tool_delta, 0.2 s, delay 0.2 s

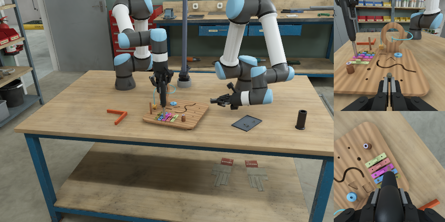R -55 587 1411, 0 100 -2, -82 -1 -58, 30. L 229 697 1455, -90 21 37, 38 -1 92, 3. Camera 796, -2 46 89, 100 5 0

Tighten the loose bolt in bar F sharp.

R500500503500500500490 L500500500500500500497
